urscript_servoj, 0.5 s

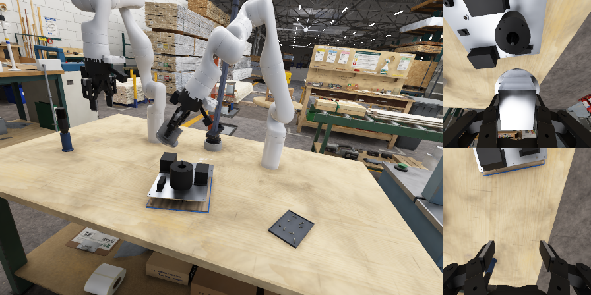R joints -7 21 -23 84 8 77 80, 499 -262 301, 0 0 -100, 99 12 0, 73. L joints 56 27 46 97 -53 60 -89, 488 -3 254, 10 -48 -87, 99 17 2, 44. Camera 1110 328 501, -89 -22 -39, -28 95 10
servoj([-0.1185, 0.3658, -0.3931, 1.4585, 0.1438, 1.3451, 1.4045]) # right
rq_move(37) # right
servoj([0.9789, 0.4696, 0.7955, 1.6949, -0.9337, 1.0538, -1.5451]) # left
rq_move(125) # left

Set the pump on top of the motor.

servoj([0.9871, 0.4689, 0.7607, 1.6379, -0.7822, 1.0681, -1.3228]) # left
rq_move(154) # left
